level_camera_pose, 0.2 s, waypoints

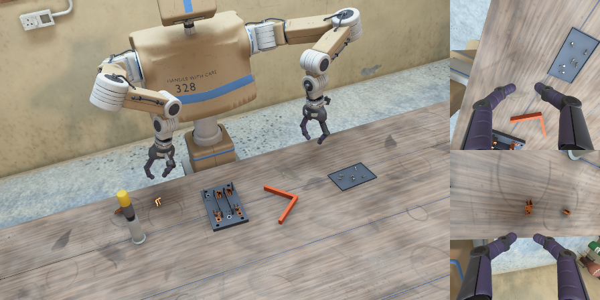R -355 923 1088, -32 95 2, -87 -28 -41, 28, tips 0 -22 146, 0 22 147. L 224 894 1180, 0 100 0, 73 0 -69, 32, tips 0 24 146, 0 -24 147. Base. Camera 1025, -7 61 79, 99 12 0
R411731522468595502413472459028t500500500i500500500 L556723545500600500573500431032t500500500i500500500 B500500500

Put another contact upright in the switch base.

R401731517462592503433474430028 L556723545500600500572500431032t500499500
